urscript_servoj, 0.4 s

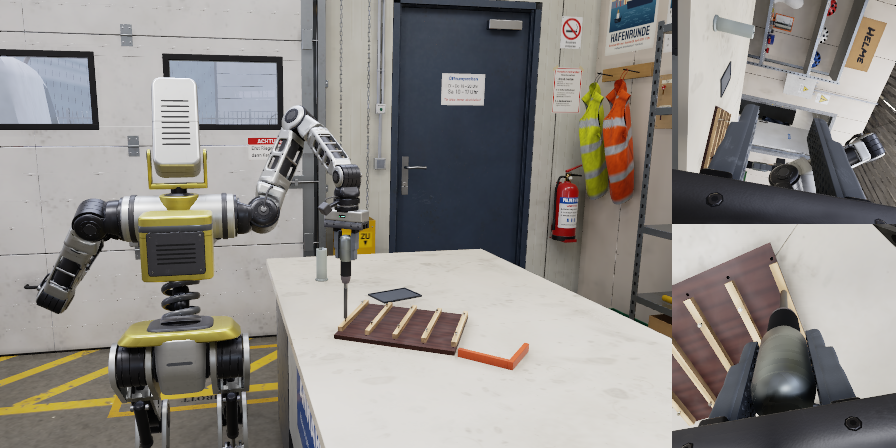R joints 156 21 46 131 38 58 58, -89 -432 970, 0 0 -100, 65 76 0, 35. L joints 22 29 -10 111 -65 71 35, 399 73 971, 0 -100 0, 0 0 100, 40. Torso joints 308. Base. Camera -1454 -124 1301, 96 -20 -17, -20 -98 0
servoj([2.7146, 0.3710, 0.7983, 2.2947, 0.6614, 1.0192, 1.0140]) # right
rq_move(173) # right
servoj([0.3802, 0.5130, -0.1829, 1.9306, -1.1329, 1.2461, 0.6194]) # left
rq_move(162) # left
set_torso([0.308])
set_base([0.000, 0.000, 0.0000])

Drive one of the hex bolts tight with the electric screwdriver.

servoj([2.7157, 0.3725, 0.8003, 2.2970, 0.6644, 1.0142, 1.0122]) # right
rq_move(197) # right
servoj([0.3801, 0.5135, -0.1829, 1.9308, -1.1330, 1.2458, 0.6208]) # left
